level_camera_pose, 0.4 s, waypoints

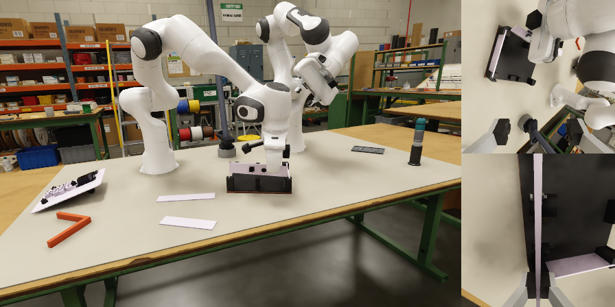R 132 308 844, -2 97 23, 17 -22 96, 3. L 274 85 985, -67 71 -22, -67 -70 -22, 60. Camera 1172, -2 29 96, 100 5 0
R533577461498597523517478596003 L569521496433571478433430478060

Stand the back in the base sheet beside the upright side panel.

R533580461498597523517478596000 L568521496433571478433429478060
